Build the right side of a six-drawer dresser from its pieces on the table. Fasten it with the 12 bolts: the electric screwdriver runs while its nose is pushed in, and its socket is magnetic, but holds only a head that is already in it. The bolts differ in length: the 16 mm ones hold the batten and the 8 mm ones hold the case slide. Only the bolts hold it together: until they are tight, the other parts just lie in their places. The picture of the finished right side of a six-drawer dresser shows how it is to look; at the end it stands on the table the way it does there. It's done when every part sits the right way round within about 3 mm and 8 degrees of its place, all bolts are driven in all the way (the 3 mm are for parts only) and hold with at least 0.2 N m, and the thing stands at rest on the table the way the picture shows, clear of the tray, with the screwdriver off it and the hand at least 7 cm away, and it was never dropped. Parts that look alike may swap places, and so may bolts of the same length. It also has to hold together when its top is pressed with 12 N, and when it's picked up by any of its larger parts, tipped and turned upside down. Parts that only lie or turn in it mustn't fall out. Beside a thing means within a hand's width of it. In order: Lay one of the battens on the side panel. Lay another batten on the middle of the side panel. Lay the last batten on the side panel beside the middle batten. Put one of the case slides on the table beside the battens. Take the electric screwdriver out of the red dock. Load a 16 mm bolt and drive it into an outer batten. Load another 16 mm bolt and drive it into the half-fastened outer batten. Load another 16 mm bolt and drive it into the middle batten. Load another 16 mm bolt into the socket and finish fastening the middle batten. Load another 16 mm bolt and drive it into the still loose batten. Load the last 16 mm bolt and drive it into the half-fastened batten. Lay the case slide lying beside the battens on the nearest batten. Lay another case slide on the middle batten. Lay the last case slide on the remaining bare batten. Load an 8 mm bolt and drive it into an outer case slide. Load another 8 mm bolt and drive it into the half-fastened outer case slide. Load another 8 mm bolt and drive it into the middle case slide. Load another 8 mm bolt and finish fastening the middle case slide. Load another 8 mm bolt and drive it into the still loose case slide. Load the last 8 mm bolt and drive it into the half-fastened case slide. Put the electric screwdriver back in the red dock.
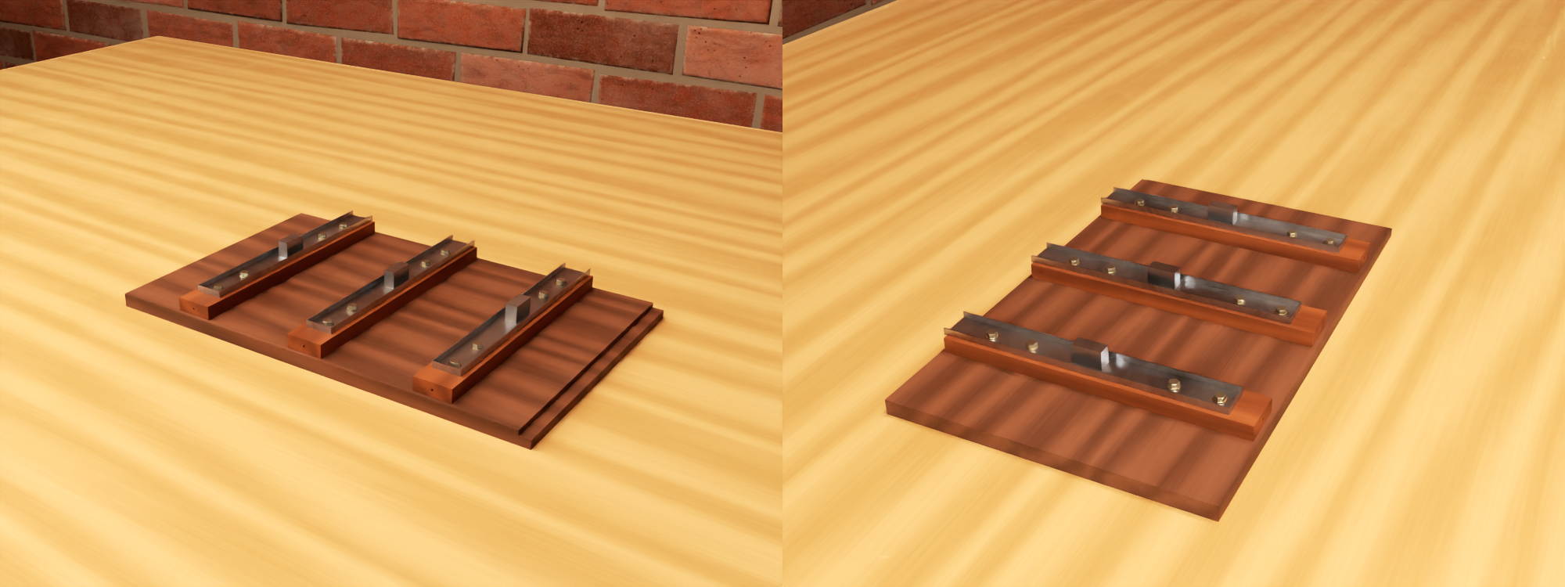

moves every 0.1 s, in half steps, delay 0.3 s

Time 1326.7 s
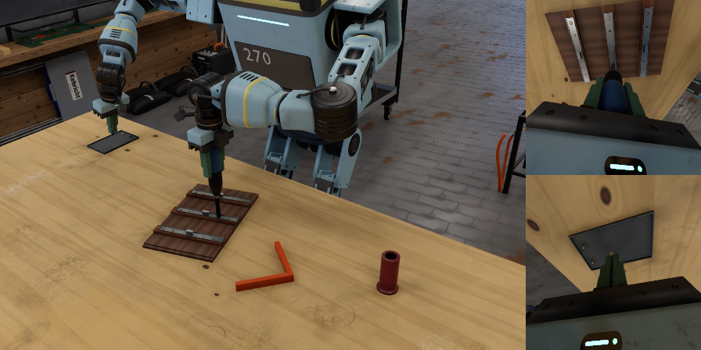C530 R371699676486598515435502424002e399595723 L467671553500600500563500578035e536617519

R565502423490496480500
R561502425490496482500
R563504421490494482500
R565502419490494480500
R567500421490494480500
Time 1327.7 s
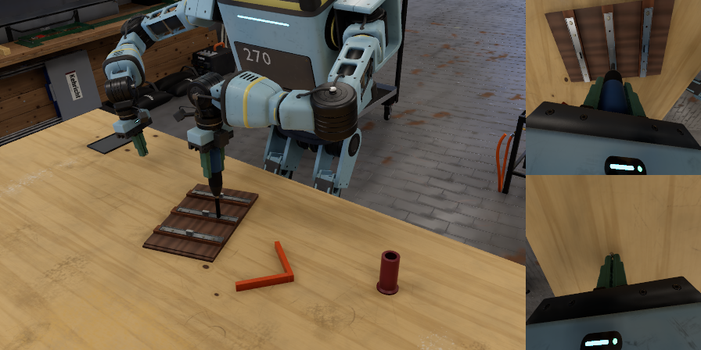C530 R407700630522597496446509416002e396628707 L467671553500600500563500578035e536617519

R563498423488496482500
R563498423488496482500
R563498421486496482500
R563500421486496482500
R563500423486496482500
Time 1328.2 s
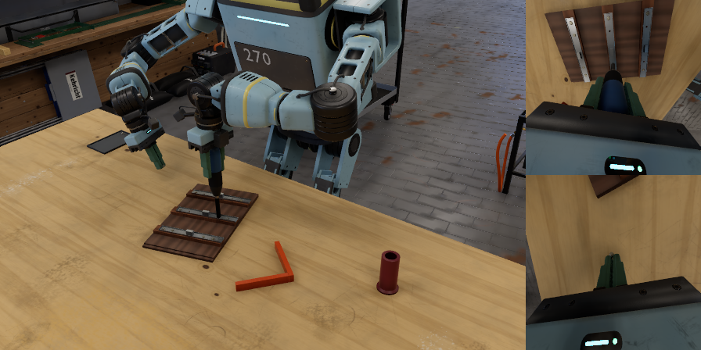C530 R424699609539591487451508413002e398641692 L467671553500600500563500578035e536617519

R563500425486496482500
R565500425486496484500
R563502425486496484500
R561502423486496484500
R555504431488496486500
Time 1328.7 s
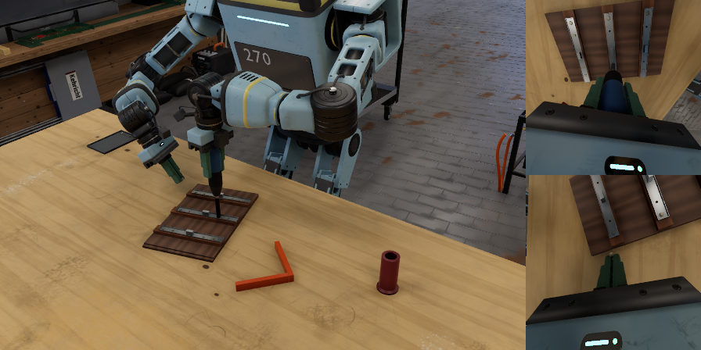C530 R442699587554581478456504410002e404652676 L467671553500600500563500578035e536617519

R545510445490498488500
R533518460492500492500
R518524478496500496500
R506524490498500498500
R502520496
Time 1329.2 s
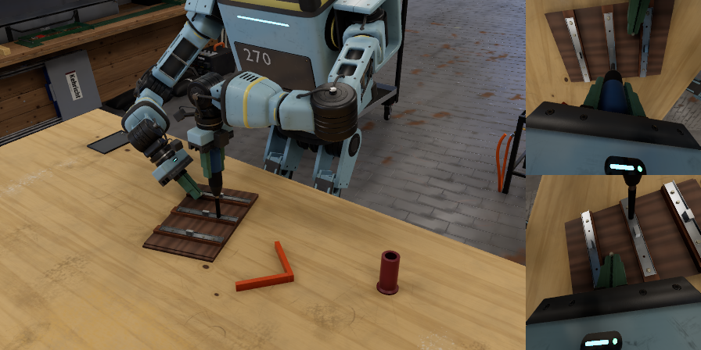C530 R455701570564571472459500409002e412659662 L467671553500600500563500578035e536617519

R500514498 L500506500
R498512500 L500504500
L500500500
L500496500
L498492500
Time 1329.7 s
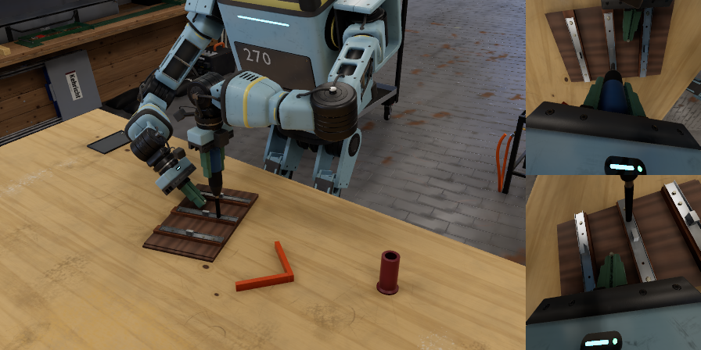C530 R456705569565570471460500409002e414660661 L467671553500600500563500578035e536617519

L498488500
L498486500
L500486502
L500492500
hold
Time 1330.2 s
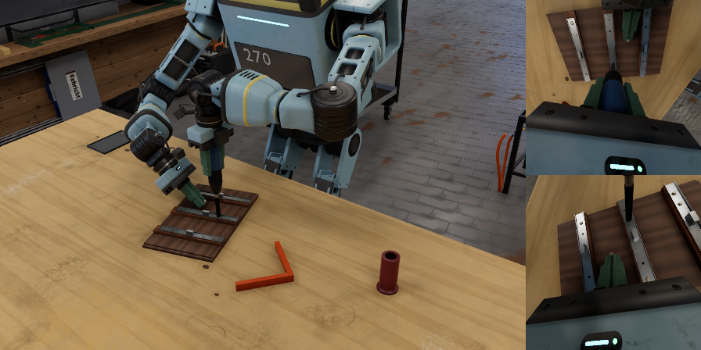C530 R456705569566570471460500409002e414660661 L467669553500600500563500578035e536616518

hold
hold
hold
hold
hold
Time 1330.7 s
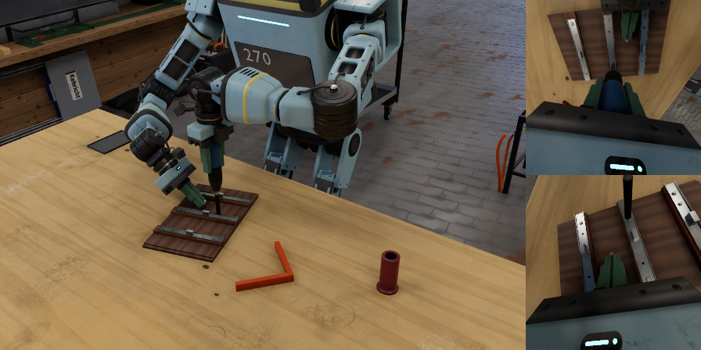C530 R456705569566570471460500409002e414660661 L467668553500600500563500578035e536615518

hold
hold
hold
hold
hold
